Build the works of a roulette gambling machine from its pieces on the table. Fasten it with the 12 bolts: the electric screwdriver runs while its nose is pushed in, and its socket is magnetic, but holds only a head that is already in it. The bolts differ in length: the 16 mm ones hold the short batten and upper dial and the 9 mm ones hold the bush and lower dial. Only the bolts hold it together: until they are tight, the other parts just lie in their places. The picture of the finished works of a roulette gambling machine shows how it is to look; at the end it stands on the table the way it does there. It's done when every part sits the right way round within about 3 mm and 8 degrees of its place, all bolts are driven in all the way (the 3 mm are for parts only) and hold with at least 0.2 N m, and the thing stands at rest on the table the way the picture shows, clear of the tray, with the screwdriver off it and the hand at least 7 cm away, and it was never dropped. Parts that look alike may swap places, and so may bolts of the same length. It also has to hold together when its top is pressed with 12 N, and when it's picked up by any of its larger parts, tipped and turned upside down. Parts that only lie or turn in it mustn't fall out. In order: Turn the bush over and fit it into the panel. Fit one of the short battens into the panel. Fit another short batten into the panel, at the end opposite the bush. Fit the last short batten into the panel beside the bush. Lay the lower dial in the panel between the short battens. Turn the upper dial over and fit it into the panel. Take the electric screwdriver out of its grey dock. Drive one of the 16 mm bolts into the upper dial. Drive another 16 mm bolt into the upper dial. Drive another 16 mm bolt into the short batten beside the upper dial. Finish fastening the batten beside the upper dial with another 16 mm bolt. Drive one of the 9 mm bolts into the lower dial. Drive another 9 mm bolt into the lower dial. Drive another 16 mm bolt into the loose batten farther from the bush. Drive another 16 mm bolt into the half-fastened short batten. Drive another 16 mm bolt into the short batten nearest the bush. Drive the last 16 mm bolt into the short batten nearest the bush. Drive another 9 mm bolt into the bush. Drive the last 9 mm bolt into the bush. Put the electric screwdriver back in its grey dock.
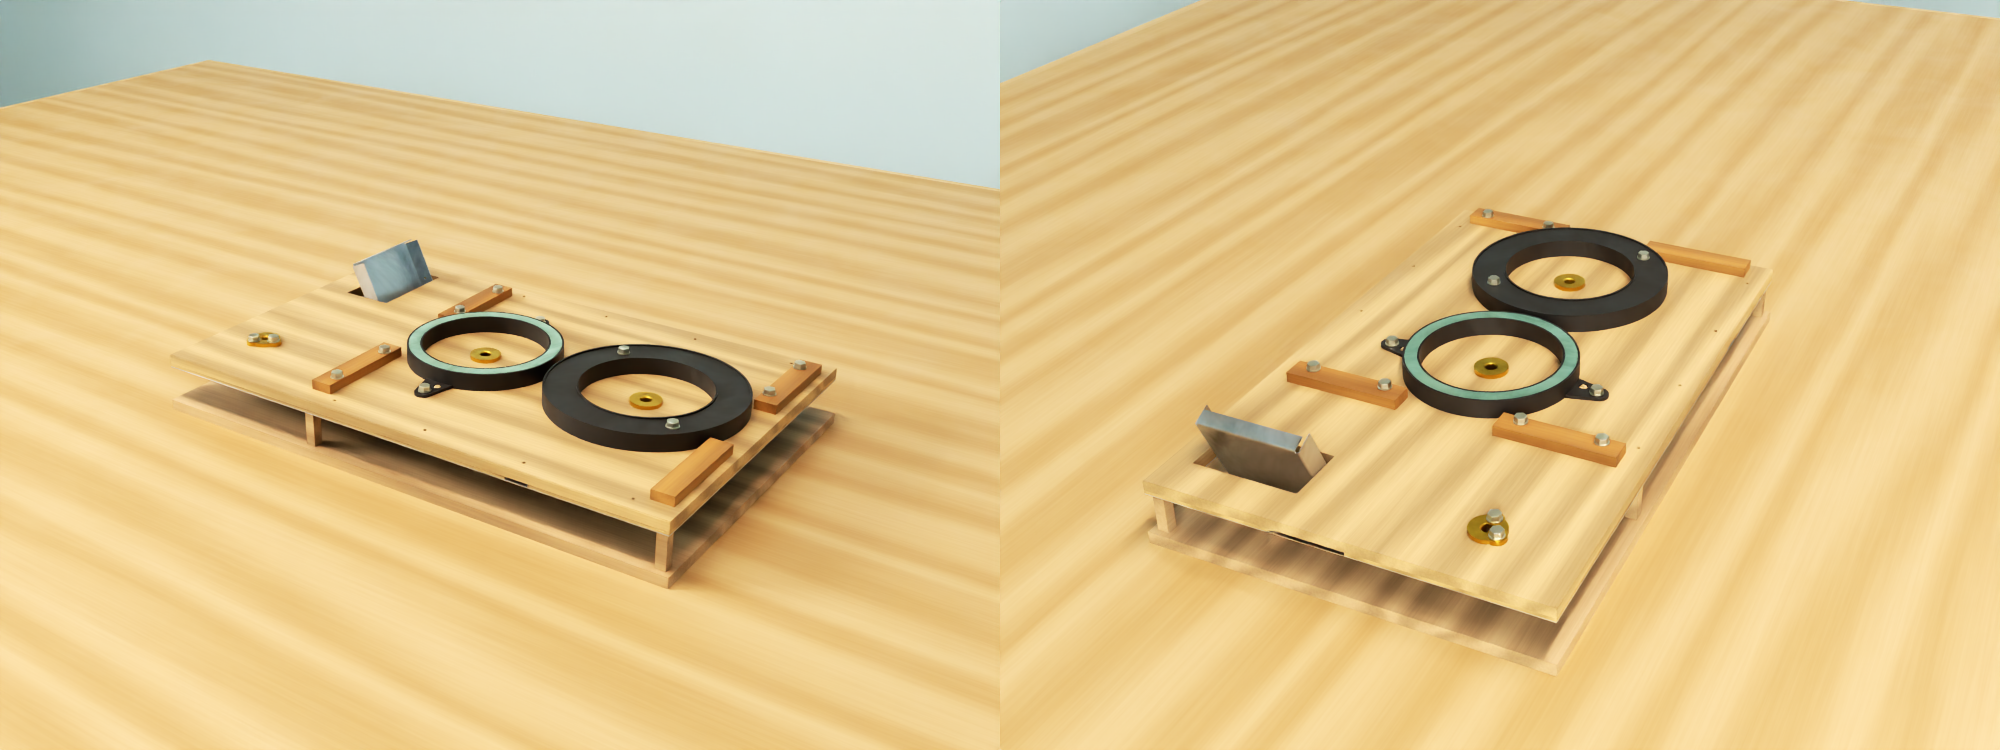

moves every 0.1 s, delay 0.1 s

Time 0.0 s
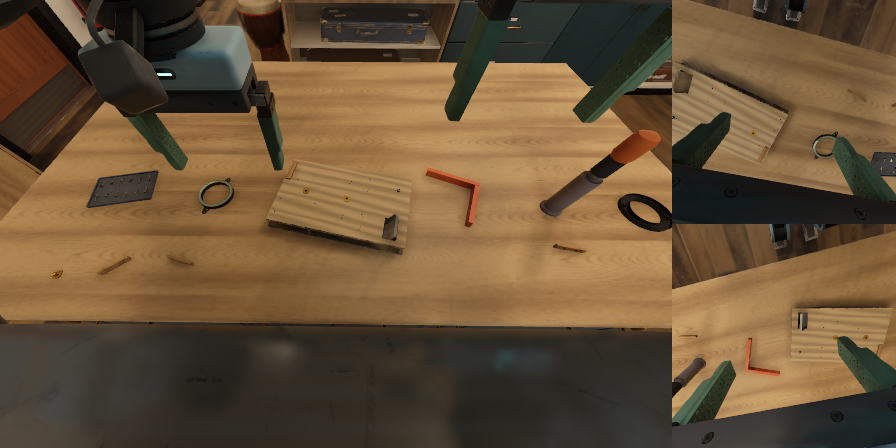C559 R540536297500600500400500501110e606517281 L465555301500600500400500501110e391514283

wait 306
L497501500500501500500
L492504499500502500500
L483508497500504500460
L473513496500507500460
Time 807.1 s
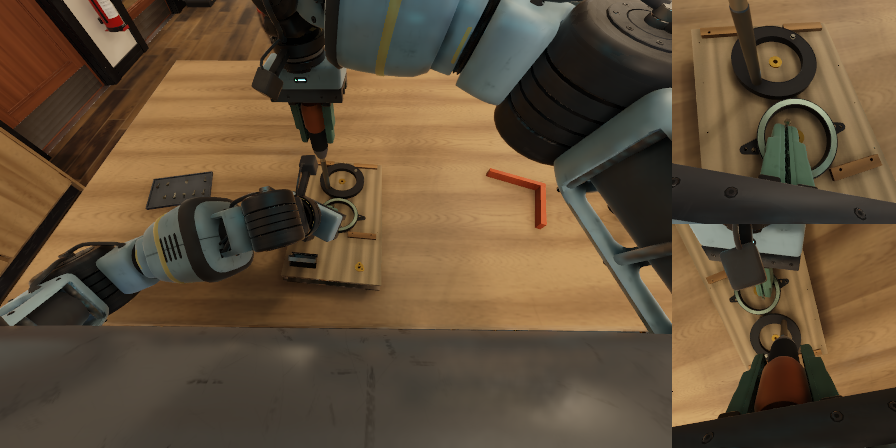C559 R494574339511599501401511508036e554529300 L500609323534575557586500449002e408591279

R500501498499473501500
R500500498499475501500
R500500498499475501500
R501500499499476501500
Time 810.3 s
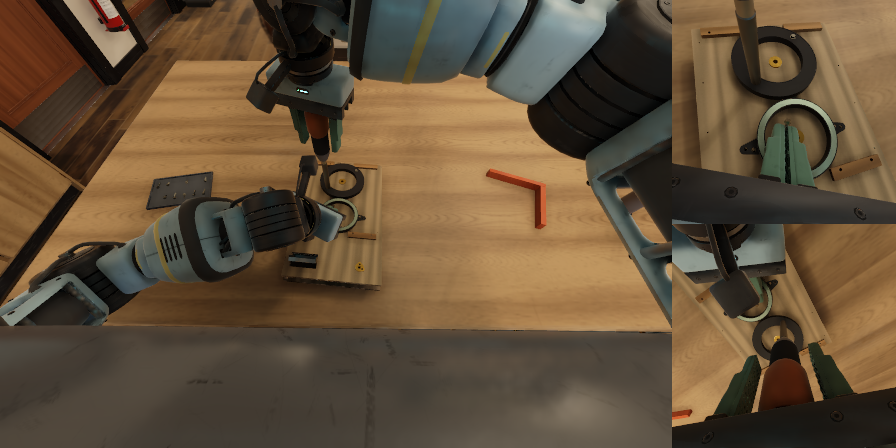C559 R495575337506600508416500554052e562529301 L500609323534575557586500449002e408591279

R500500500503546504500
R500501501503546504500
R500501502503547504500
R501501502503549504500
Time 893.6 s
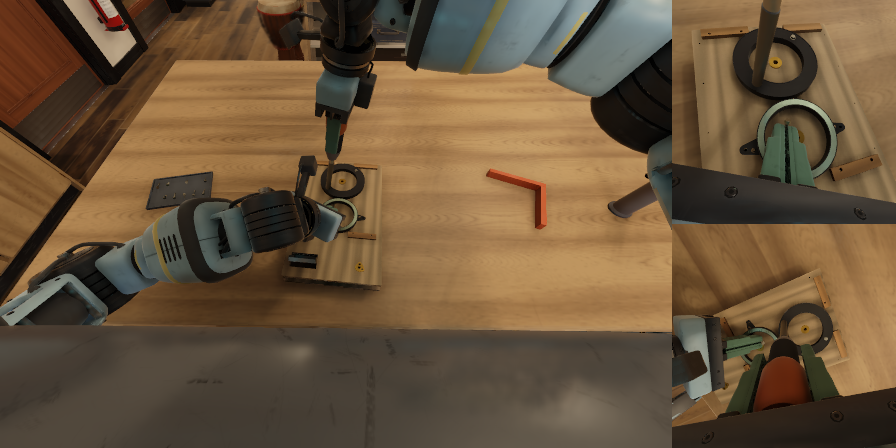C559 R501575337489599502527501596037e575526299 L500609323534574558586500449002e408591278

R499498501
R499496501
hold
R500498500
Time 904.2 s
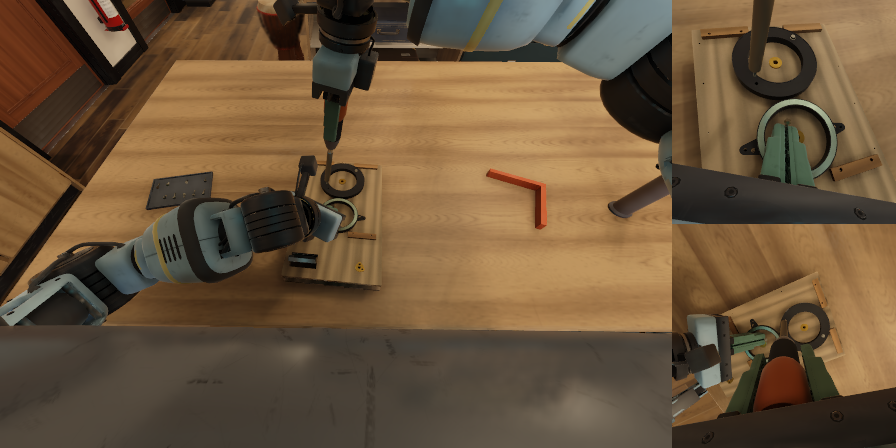C559 R501568337489599503527501596037e574523299 L500609323534574558586500449002e408591278

hold
hold
hold
hold
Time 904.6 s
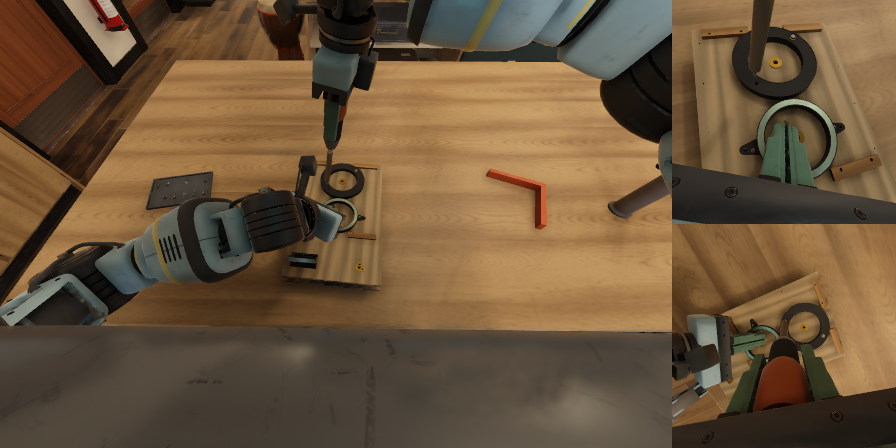C559 R501568337489599503527501596037e574523299 L500609323534574558586500449002e408591278

hold
hold
hold
hold
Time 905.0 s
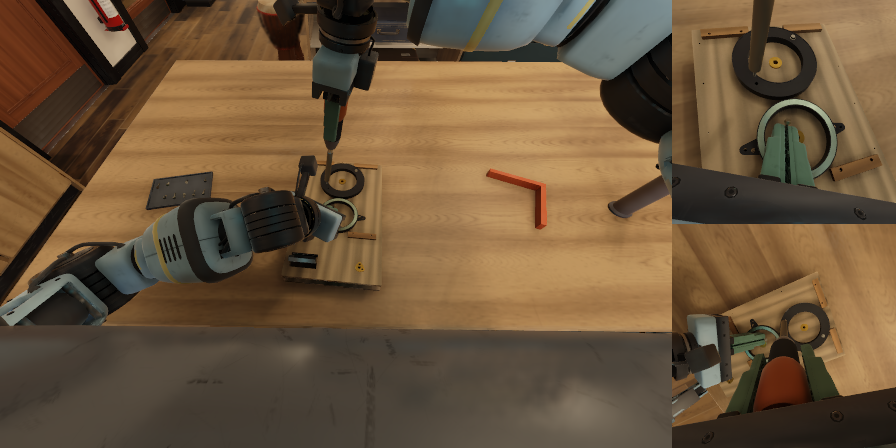C559 R501568337489599503527501596037e574523299 L500609323534574558586500449002e408591278

hold
hold
hold
hold
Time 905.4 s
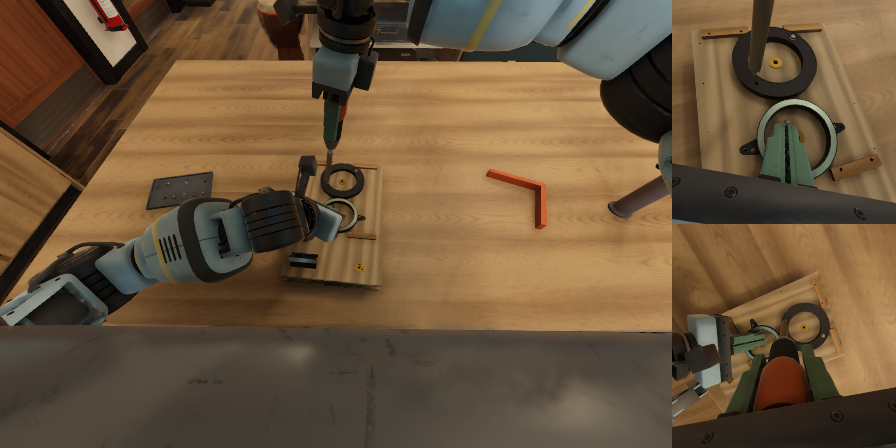C559 R501568337489599503527501596037e574523299 L500609323534574558586500449002e408591278

hold
hold
hold
hold
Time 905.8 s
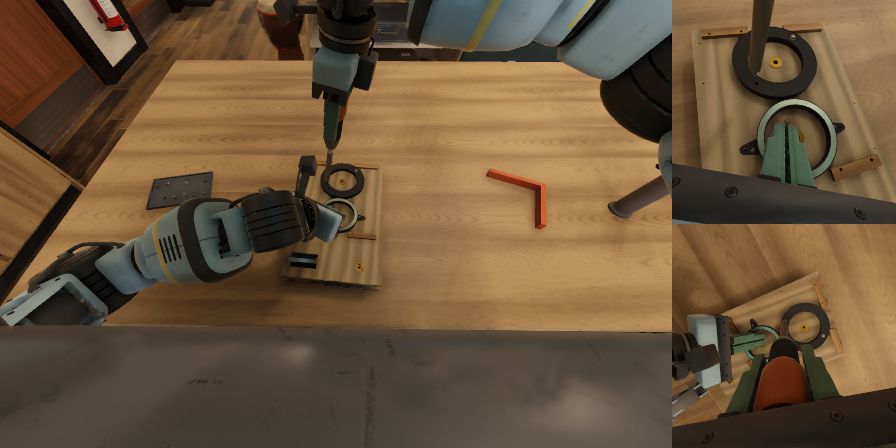C559 R501568337489599503527501596037e574523299 L500609323534574558586500449002e408591278

hold
hold
hold
hold
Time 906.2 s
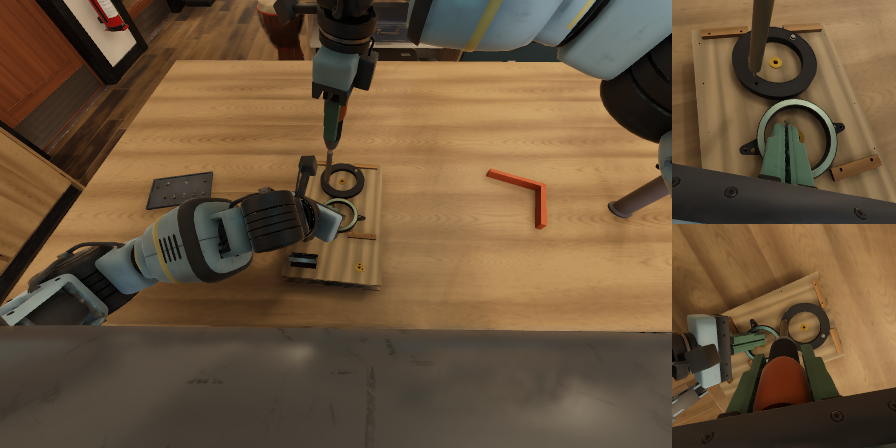C559 R501568337489599503527501596037e574523299 L500609323534574558586500449002e408591278

hold
hold
hold
hold
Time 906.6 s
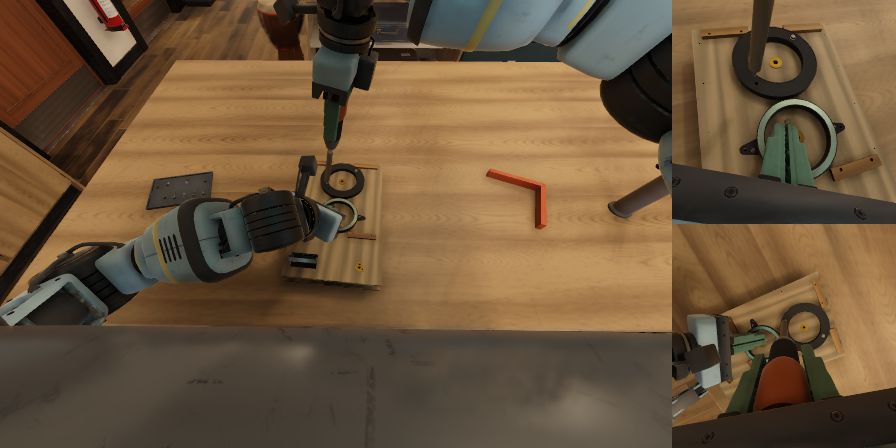C559 R501568337489599503527501596037e574523299 L500609323534574558586500449002e408591278

hold
hold
hold
hold
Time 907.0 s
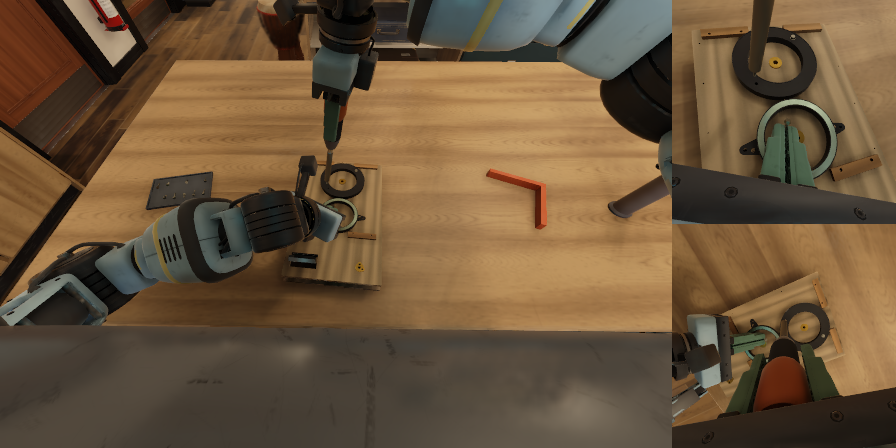C559 R501568337489599503527501596037e574523299 L500609323534574558586500449002e408591278

hold
hold
hold
hold
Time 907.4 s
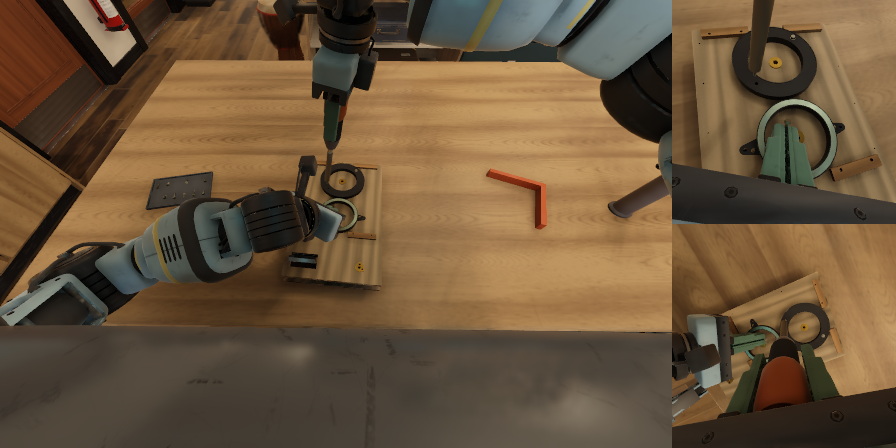C559 R501568337489599503527501596037e574523299 L500609323534574558586500449002e408591278

hold
hold
R500497501 L499502501
R501494501 L499498500
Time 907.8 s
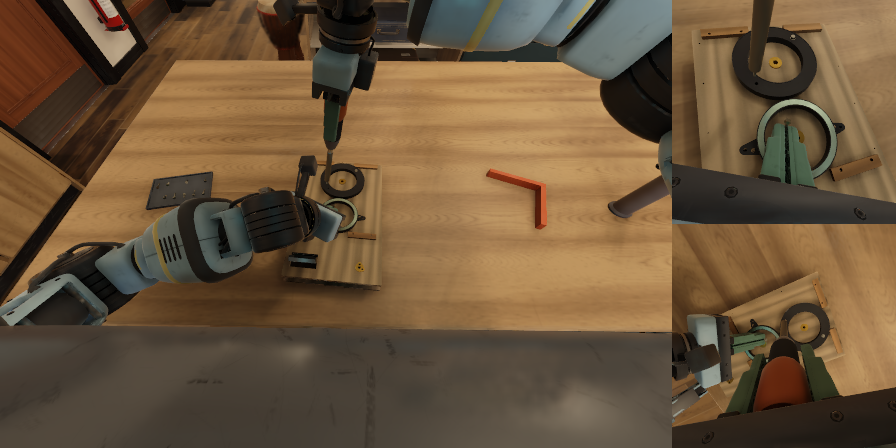C559 R501568337489599502527501596037e574523299 L500609323534574558586499449002e408591278

R502488498500500499500 L499494500
R503483495500500498500 L500491501
R504476490499500497500 L498488501499499500500
R505471486499500496500 L493487502498499500500
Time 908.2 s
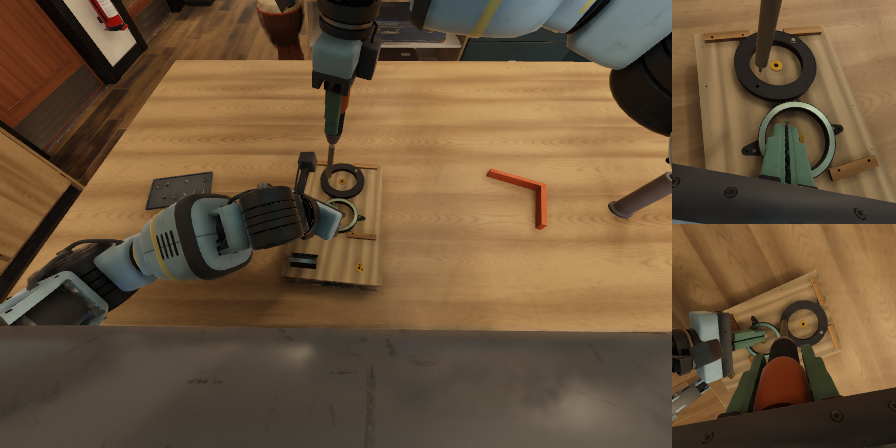C559 R502562336491600502527500596037e574519298 L499607323534575557586500449002e409589279

R506472485499500496500 L482489505496498500500
R506476485499500495500 L470492508493496500500
R505481489499500496500 L461496509491495501500
R503487492499500497500 L455500511490494501500
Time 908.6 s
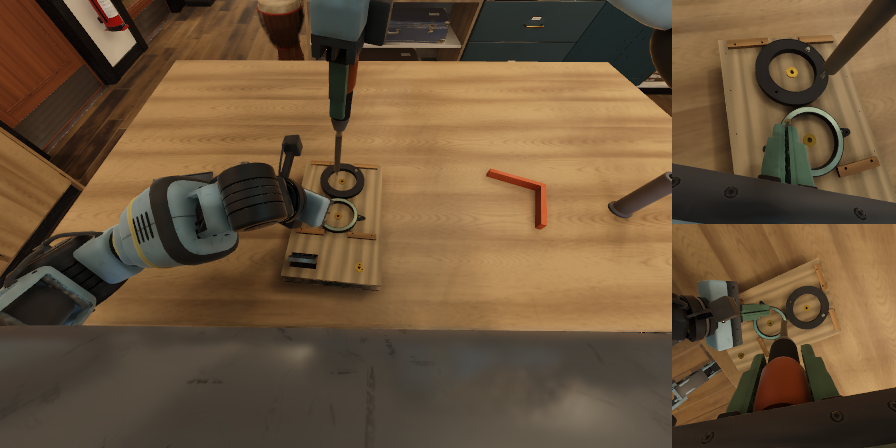C559 R504551330497600501527500596037e573512296 L490602325531579552588496454002e401584279

R502493496 L452503512489493501500
L451504512488493502500e474490488
L451506512489493502500
L450507512489492502500
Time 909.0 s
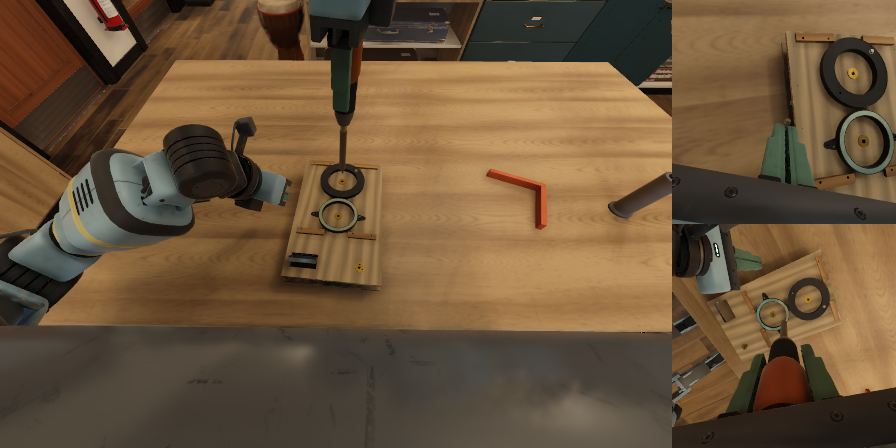C559 R505549328499600500527500596037e573511295 L468603330525588541593491464002e389579273

L451506512489492503500
L451505512489492503500
L451504512490492503500
L450504513490492504500
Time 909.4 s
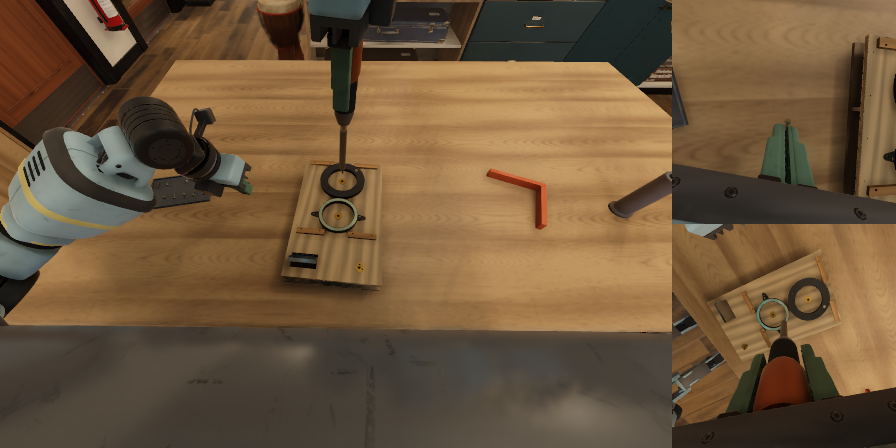C559 R505548328499600500527500596037e573511295 L447606336518594528597489477002e382574270

L451504514490492504500
L452505514490492504500
L452504514490492504500
L452504514491492505500
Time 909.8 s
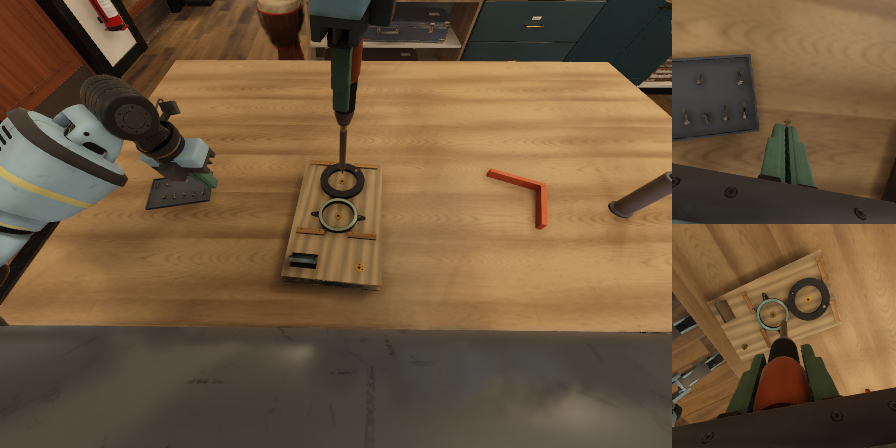C559 R505549328499600500527500596037e573511295 L425608342510598515599491491002e380569270

L453505512492492505500
L456506510492492505500
L465507508494494504500
L475510505495496503500
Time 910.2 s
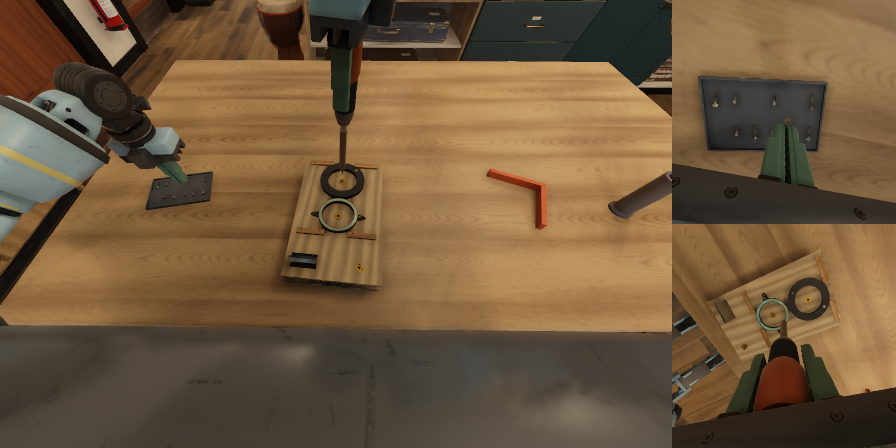C559 R505549328499600500527500596037e573511295 L405610346503600502600497503002e381566273

L485512503497497502500
L494513501
L499511500500500501500
L500508499
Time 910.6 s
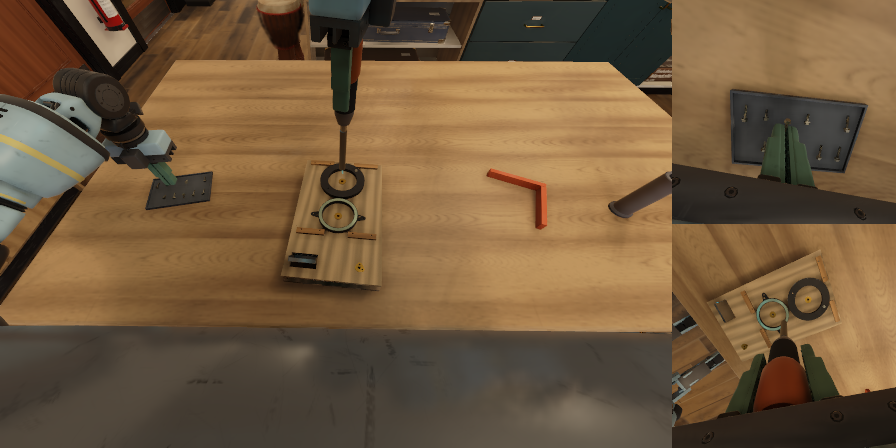C559 R505549328499600500527500596037e573511295 L400615347500600499600500507002e382567274

hold
L500501500
hold
hold
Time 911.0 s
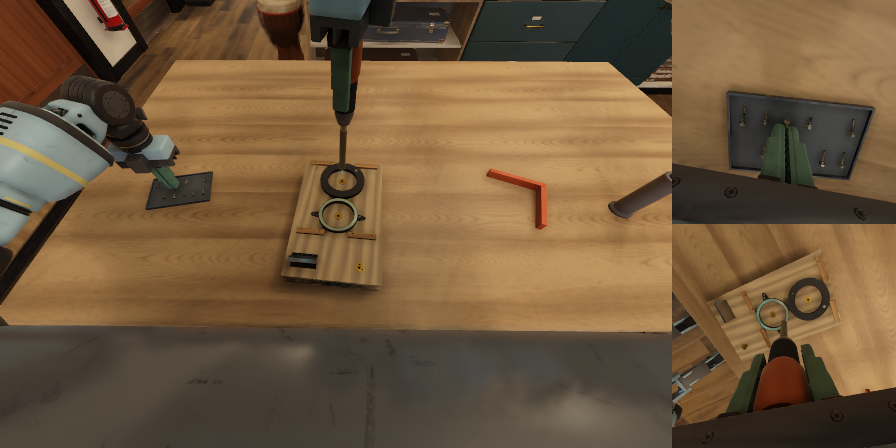C559 R505549328499600500527500596037e573511295 L400617347500600499600500506002e382568274

hold
hold
hold
hold
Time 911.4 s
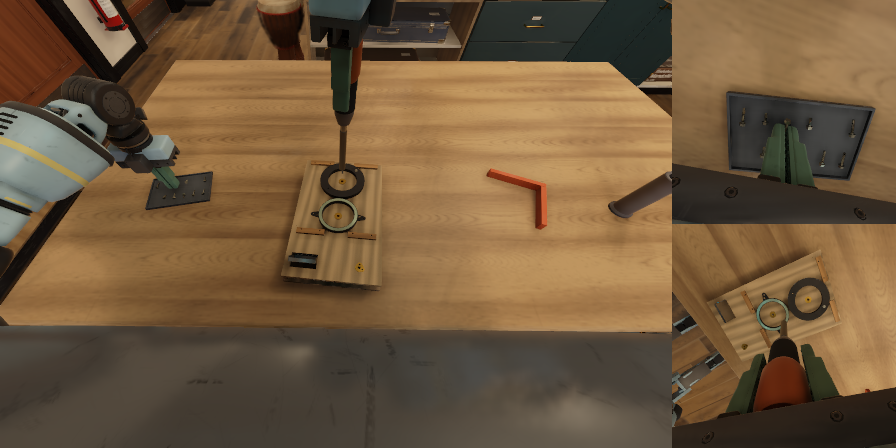C559 R505549328499600500527500596037e573511295 L400617347500600499600500506002e382568274

hold
hold
hold
hold
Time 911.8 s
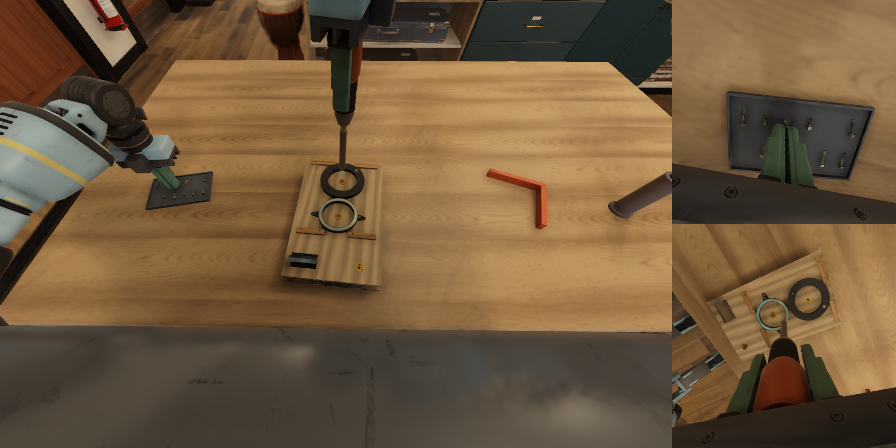C559 R505549328499600500527500596037e573511295 L400617347500600499600500506002e382568274

hold
hold
hold
hold
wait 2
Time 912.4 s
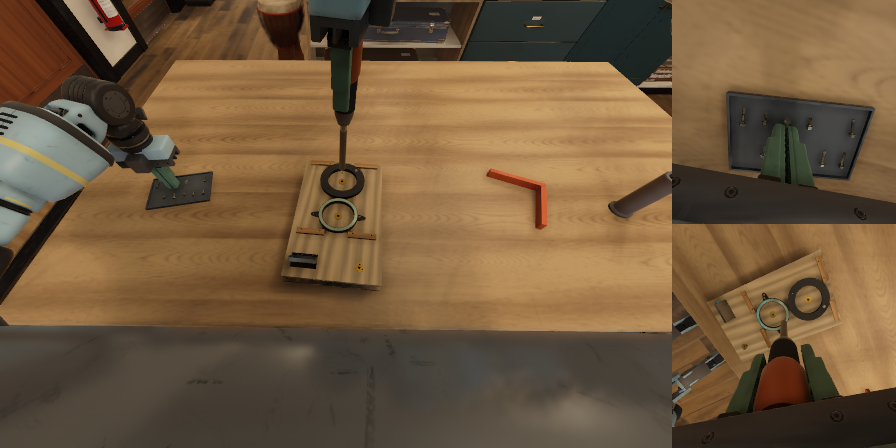C559 R505549328499600500527500596037e573511295 L400617347500600499600500506002e382568274

hold
hold
hold
hold
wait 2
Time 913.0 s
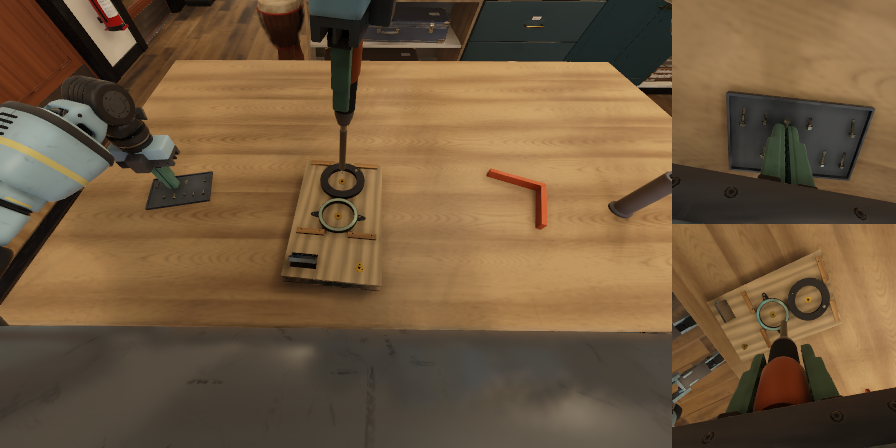C559 R505549328499600500527500596037e573511295 L400617347500600499600500506002e382568274

hold
hold
hold
hold
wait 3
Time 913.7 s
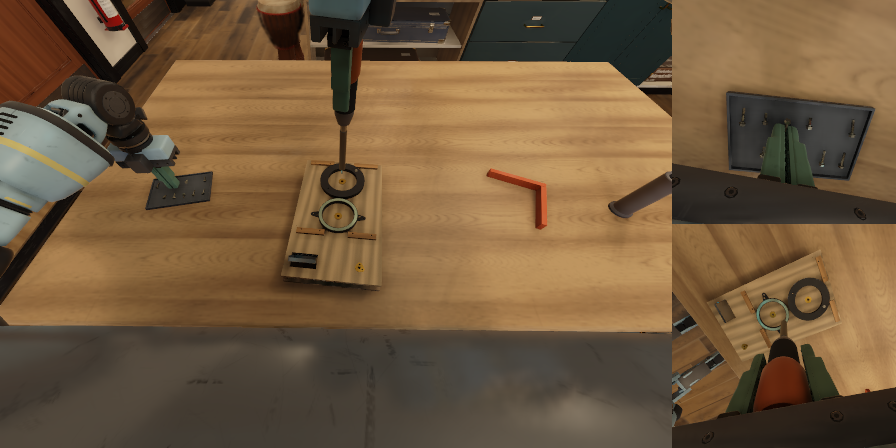C559 R505549328499600500527500596037e573511295 L400617347500600499600500506002e382568274

hold
hold
hold
hold
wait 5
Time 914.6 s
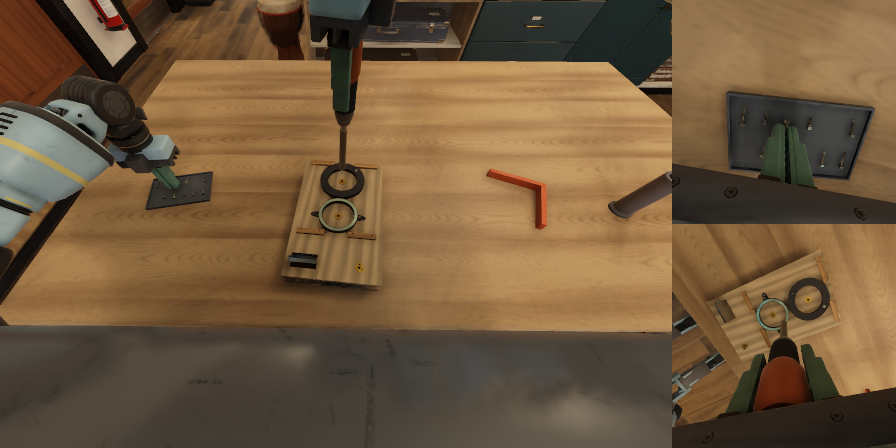C559 R505549328499600500527500596037e573511295 L400617347500600499600500506002e382568274

hold
hold
hold
hold
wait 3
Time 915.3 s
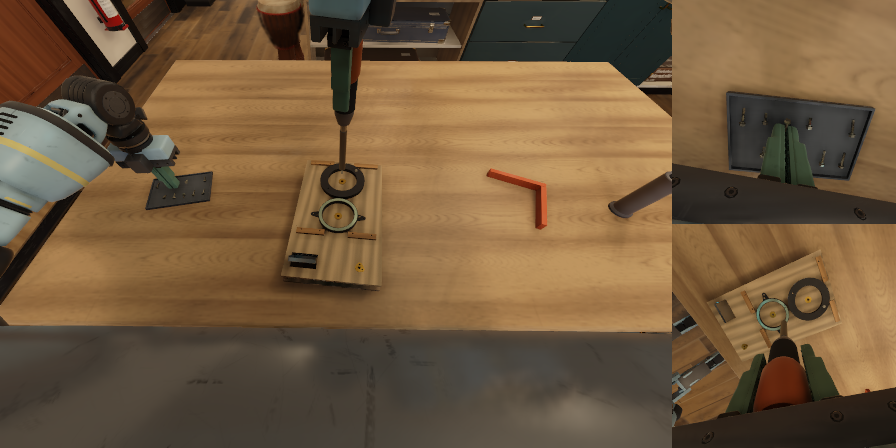C559 R505549328499600500527500596037e573511295 L400617347500600499600500506002e382568274

L500501500
L501502500
L501503499
L501503499
L500503500
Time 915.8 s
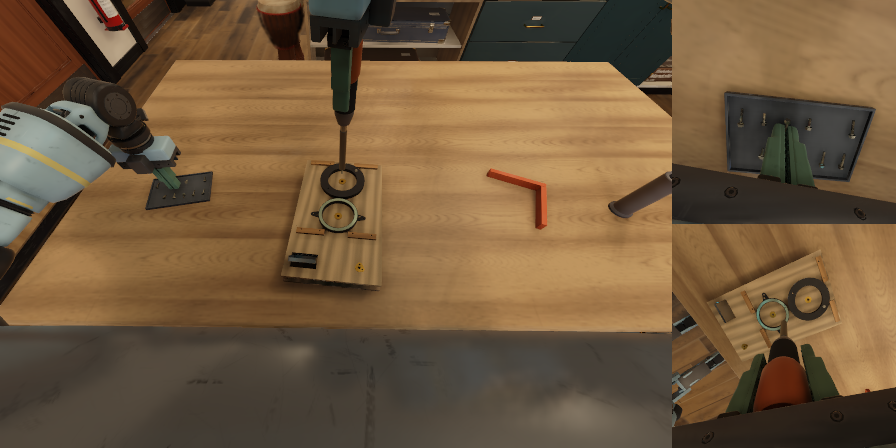C559 R505549328499600500527500596037e573511295 L400618347500600499600500506002e382568274

L500503500
L501503500
L500500500
hold
